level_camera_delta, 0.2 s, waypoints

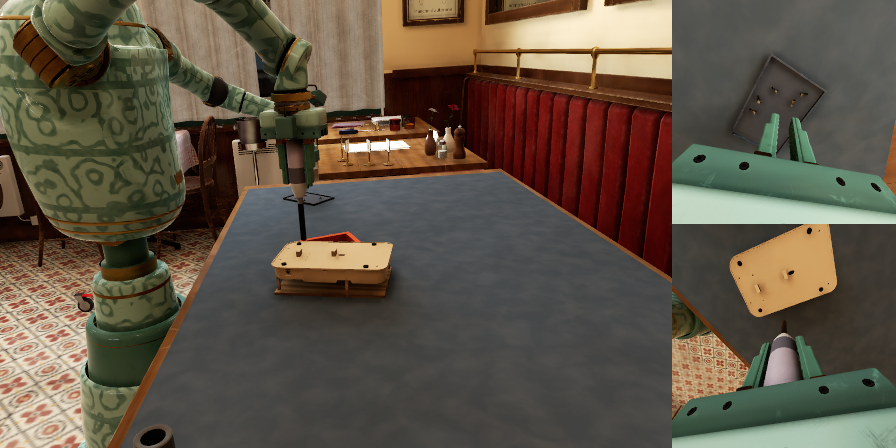R -82 215 937, 0 100 -1, 95 0 -31, 33. L -121 415 1704, 0 100 0, 41 0 91, 16. Base. Camera 465, -2 31 95, 100 6 0

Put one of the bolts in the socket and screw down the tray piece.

R500499500500500500490 L497510509500514500500 B500500500
